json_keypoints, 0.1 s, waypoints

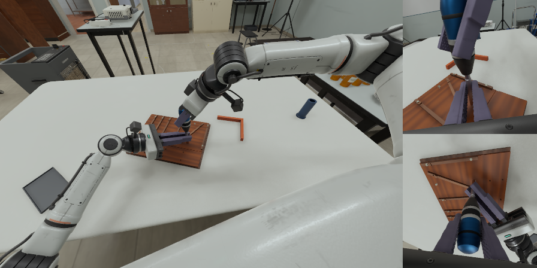R 492 -80 159, 41 37 -84, -67 74 0, 37. L 483 -90 66, 11 -93 -35, -99 -11 -1, 11. Base. Head -20 50. Camera 143 -26 491, 60 -22 -77, -34 -94 0
{"right": {"points": [442.7, -124.5, 259.0, 510.8, -101.8, 158.7, 472.5, -59.0, 158.8]}, "left": {"points": [470.4, 22.3, 106.9, 467.9, -91.3, 65.4, 498.4, -87.9, 65.6]}, "base": [0.0, 0.0, 0.000], "head": [-0.348, 0.874]}

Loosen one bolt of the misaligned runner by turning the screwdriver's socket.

{"right": {"points": [444.7, -126.3, 259.0, 507.9, -95.9, 158.7, 474.2, -62.6, 158.8]}, "left": {"points": [463.8, 21.9, 106.1, 472.5, -91.1, 65.4, 492.2, -87.9, 65.5]}, "base": [0.0, 0.1, 0.000], "head": [-0.345, 0.876]}
